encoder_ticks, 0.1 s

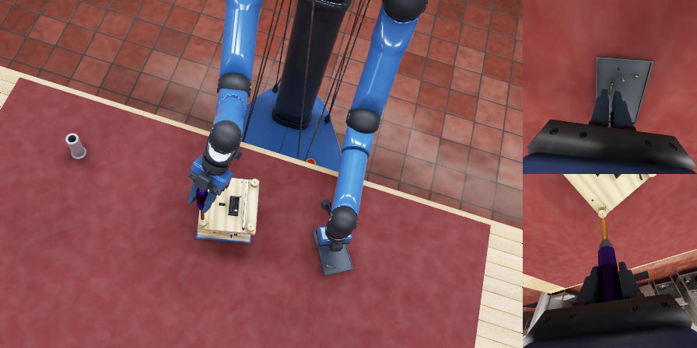R joints -12 41 92 -13 -105 20, 699 -136 324, 49 -13 -86, 26 97 1, 34. L joints 3 28 67 0 -93 21, 605 245 39, 2 1 -100, -41 91 0, 11. Torso joints 675. Base. Camera 1170 51 1660, -41 -4 -91, -29 95 9
1912,2510,3100,1897,851,2280,34,2086,2362,2809,2046,993,2284,11,675,0,0,2048

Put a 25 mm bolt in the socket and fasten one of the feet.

1913,2508,3104,1897,850,2280,24,2085,2361,2798,2041,1007,2284,11,675,0,0,2048
